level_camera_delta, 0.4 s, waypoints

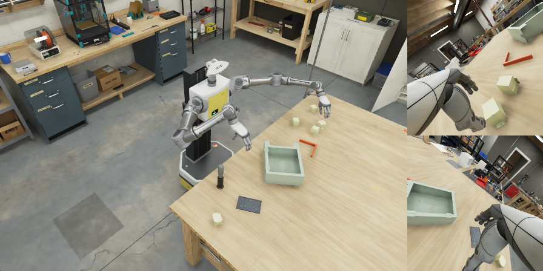R 221 1245 1284, 0 100 0, 71 0 -71, 104, tips 9 -10 133, 25 112 135, 7 113 135, -11 113 131. L 938 1448 1802, 14 95 -29, -21 31 93, 65, tips 12 -11 134, 26 -91 136, 7 -92 135, -11 -43 71. Base. Camera 1554, -1 68 74, 100 1 0

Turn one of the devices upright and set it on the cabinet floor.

R500500500500500500500 L500573483500501500499t500500500i500500500m500500500r500499499 B500500500
